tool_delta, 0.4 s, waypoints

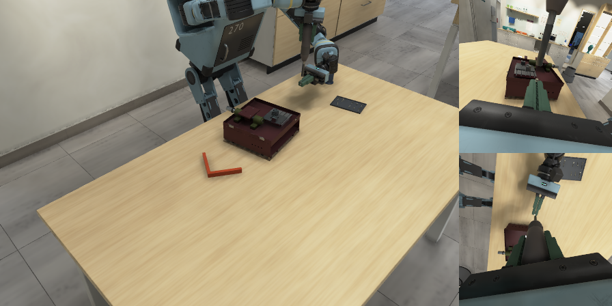R 310 636 1546, 0 100 0, 96 0 -27, 36. L 316 846 1558, -72 10 -69, -69 -1 72, 2. Base. Camera 1768, 0 62 78, 100 0 0

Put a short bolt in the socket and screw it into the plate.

R500500499500500500464 L501500502500502500498 B500500500
